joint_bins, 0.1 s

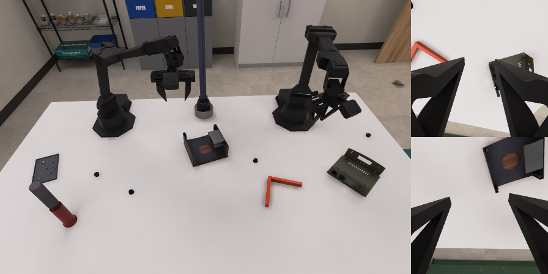R joints 62 17 53 -4 110 59, 271 -102 299, 6 -3 -100, -3 100 -4, 66. L joints 11 -13 102 -2 93 31, 339 425 234, -3 4 -100, -35 93 5, 34. Camera 974 6 810, -70 0 -71, 2 100 -2

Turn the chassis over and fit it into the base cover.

128 128 128 128 128 128 255 112 128 131 128 124 119 132
